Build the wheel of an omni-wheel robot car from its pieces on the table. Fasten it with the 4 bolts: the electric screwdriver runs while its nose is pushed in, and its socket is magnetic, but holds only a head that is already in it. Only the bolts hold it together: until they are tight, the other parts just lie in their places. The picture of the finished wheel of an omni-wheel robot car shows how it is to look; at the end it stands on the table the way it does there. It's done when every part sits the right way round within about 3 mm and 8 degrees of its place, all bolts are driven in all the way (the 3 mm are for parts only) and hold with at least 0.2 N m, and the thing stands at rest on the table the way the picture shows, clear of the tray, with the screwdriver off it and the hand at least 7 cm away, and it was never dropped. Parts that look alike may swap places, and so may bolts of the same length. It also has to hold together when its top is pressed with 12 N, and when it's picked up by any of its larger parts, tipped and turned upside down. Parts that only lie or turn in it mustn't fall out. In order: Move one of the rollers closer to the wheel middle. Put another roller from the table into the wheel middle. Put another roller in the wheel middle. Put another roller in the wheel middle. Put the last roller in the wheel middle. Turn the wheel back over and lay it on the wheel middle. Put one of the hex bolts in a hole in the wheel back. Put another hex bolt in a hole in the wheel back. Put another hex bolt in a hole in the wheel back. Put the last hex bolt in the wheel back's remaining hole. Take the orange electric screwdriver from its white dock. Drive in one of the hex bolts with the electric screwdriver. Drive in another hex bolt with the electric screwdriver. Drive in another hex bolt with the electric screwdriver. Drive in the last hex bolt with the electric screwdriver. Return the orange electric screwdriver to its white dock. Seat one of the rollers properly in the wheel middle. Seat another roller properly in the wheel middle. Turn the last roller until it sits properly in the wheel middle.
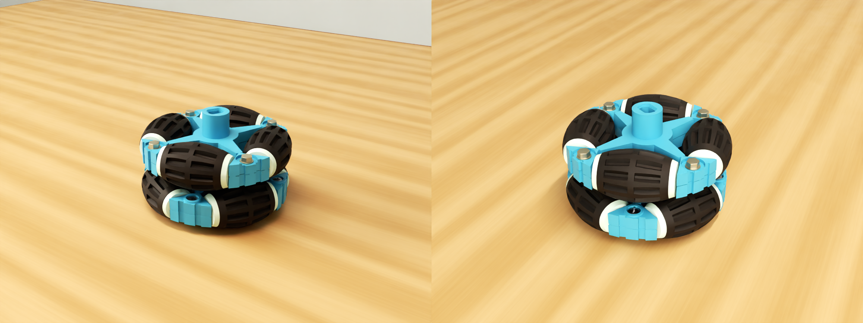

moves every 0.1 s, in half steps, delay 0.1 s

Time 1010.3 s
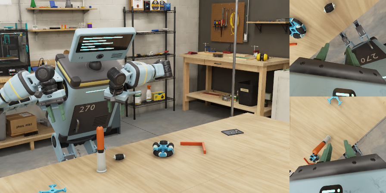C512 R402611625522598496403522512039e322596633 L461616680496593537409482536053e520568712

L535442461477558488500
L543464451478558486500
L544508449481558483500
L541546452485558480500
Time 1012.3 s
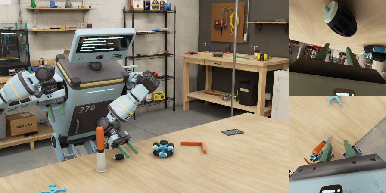C512 R402611625522598496403522512039e323597633 L481666656566555448562500578053e501583697

Re496492505 L501498498
hold
hold
hold
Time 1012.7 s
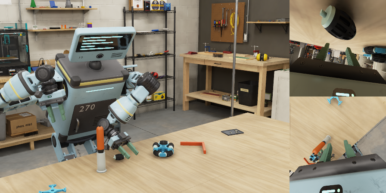C512 R402611625522598496403522512039e322596633 L481667656565555448562500578053e501584698

hold
hold
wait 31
L499492502500498504500
L497480503501494513500
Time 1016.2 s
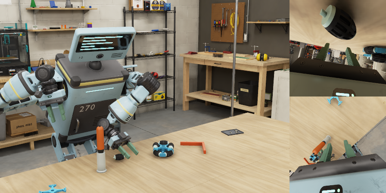C512 R402611625522598496403522512039e323596633 L481667656565555448562500578053e501584698

L491478505501488527500
L485482509501482538500
L478488515504474545500
L472494518506470551500
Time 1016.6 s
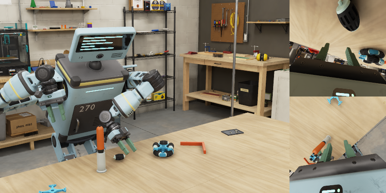C512 R402611625522598496403522512039e323596633 L478662658556570455551513585053e508581701

L470500519508466552500
L470504519511462551500
L468504519513460549500
L467508520515460546500
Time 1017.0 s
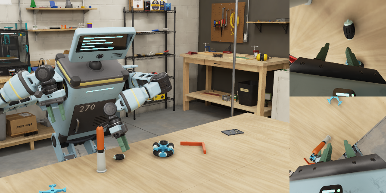C512 R402611625522598496403522512039e322596633 L471662662534590474519521596053e519586706

L469512521518460543500
L469516521520460539503
L476522516519466532500
L484528511517472525496
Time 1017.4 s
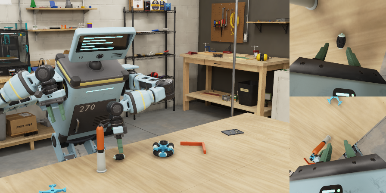C512 R402611625522598496403522512039e322596633 L464664666509599493484508598056e524594710

L491530505511482516500
L497528501504492506494
L500522500
L500516500500502500496
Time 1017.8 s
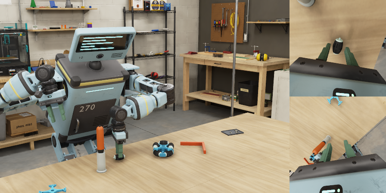C512 R402611625522598496403522512039e323596633 L463670667500600501472499596046e525601711

L500510500
L500506500500500500460
L500504500500500500460
L499502502500500500490
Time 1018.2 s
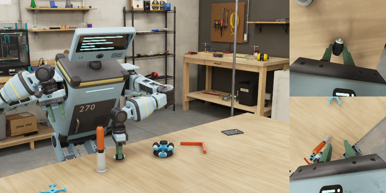C512 R402611625522598496403522512039e323596633 L463672667500600501473499596032e525603711

L500502500500500500490
L500502500500500500490
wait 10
L502502501496500498500
L502502501485500495500
L502502501471500492500
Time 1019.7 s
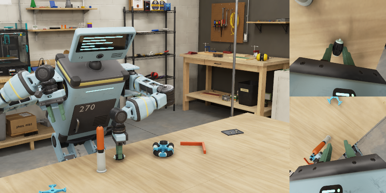C512 R402611625522598496403522512039e323596633 L463672667500600500473500596031e525603711

L503502499465500489500e508486506
L501502498465500489500
L502502496467500490500
L501502498468500493500
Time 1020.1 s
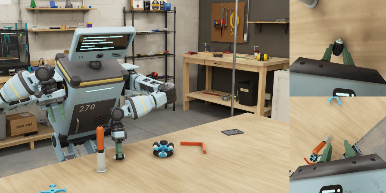C512 R402611625522598496403522512039e322596633 L463672667508597476474526593031e527601713

L501502498475500493500
L501502498485500495514
L501502498494500499509
hold
